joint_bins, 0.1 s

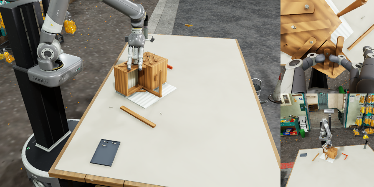R joints -39 17 -7 103 -27 73 79, 501 235 189, 4 -14 -99, 43 -89 14, 10, tips 0 -18 158, 30 113 166, 0 15 160, -30 113 166. Torso joints 643. Base. Camera 1168 -934 855, -40 73 -55, 88 48 0

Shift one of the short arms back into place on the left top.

128 128 128 128 128 128 128 10 128 128 128 128 128 128 128 128 128 128 128 128 128 128 128 128
